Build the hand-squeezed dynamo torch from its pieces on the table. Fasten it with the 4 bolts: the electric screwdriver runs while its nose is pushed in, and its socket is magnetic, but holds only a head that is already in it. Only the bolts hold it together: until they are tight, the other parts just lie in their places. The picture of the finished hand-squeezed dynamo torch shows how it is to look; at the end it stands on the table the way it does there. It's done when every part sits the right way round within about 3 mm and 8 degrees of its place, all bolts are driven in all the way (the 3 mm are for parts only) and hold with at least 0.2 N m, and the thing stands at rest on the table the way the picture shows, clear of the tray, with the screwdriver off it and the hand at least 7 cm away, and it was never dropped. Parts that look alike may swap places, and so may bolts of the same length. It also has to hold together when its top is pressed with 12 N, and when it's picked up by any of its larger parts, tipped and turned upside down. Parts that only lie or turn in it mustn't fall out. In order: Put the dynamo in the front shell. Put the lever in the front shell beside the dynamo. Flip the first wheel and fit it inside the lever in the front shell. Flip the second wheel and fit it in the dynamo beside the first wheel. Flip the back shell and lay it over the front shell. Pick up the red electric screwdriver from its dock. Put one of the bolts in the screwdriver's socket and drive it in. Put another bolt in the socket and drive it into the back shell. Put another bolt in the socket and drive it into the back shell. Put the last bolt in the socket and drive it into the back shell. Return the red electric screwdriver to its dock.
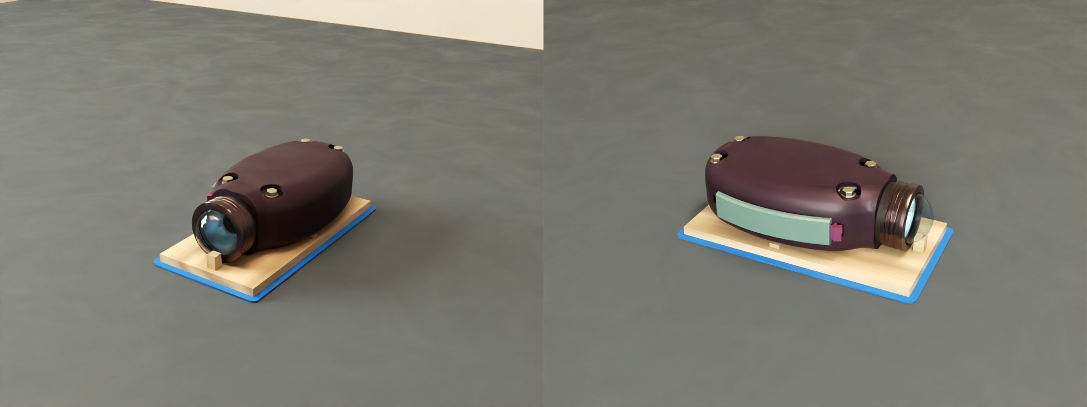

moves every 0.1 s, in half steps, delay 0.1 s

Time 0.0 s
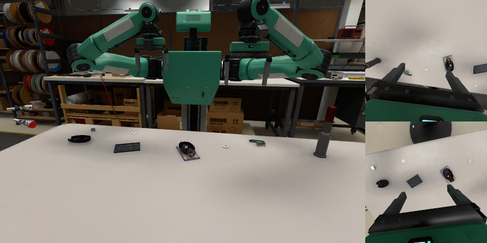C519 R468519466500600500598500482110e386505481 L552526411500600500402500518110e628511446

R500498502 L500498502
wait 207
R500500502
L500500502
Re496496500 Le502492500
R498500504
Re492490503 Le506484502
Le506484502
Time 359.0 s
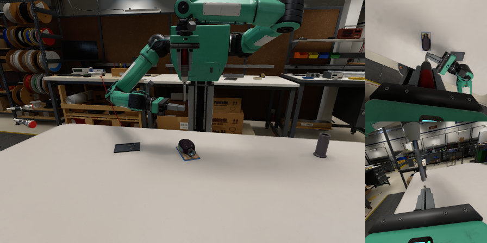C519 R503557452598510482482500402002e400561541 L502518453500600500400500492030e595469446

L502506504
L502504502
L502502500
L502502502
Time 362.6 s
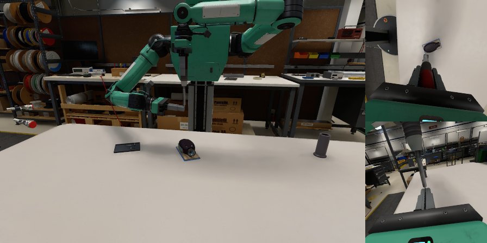C519 R503558452598510482482500402002e400561541 L502522453500600500480500402030e594465447

L502500502502472500500
L502500502502498500500
L502498504500518500500
L502498504500526500500
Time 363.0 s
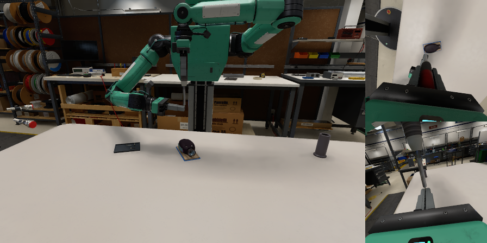C519 R503558452598510482482500402001e400561541 L501522452500600500492500400030e594465447

L502498504502524500500
hold
hold
hold
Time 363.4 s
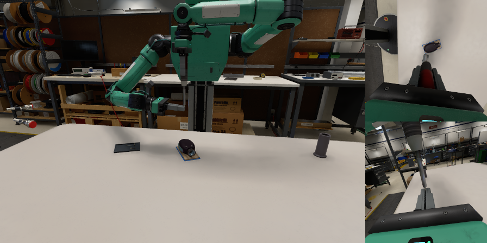C519 R503558452598510482482500402002e400561541 L501522453500600500479500402030e594465447

hold
Le497570486
R502498502500500500515
R502500500500500500508
hold
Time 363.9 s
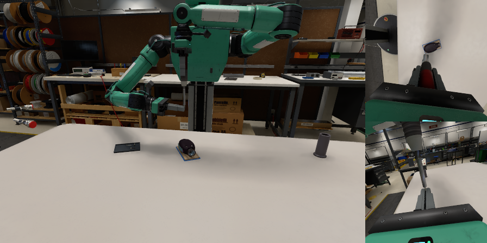C519 R503558452598510482482500402012e400561541 L501522453500600500479500402030e594474445

hold
hold
hold
hold
hold
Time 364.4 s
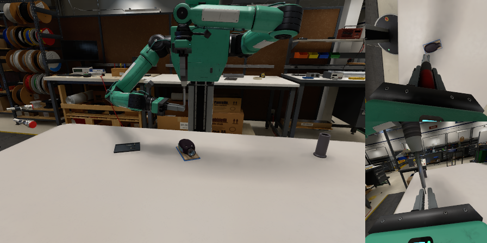C519 R503558452598510482482500402010e400561541 L501522453501600501479501402030e594474445

hold
hold
hold
hold
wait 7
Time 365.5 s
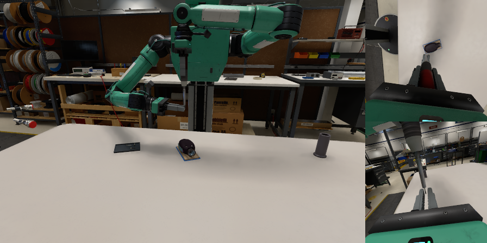C519 R503558452598510482482500402010e400561541 L501522453500600501479501402030e594474445

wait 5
R498498502
R484496505
R470498506500500502500 L504498500500502500500
R458510503501496508500 L508506494500510500500
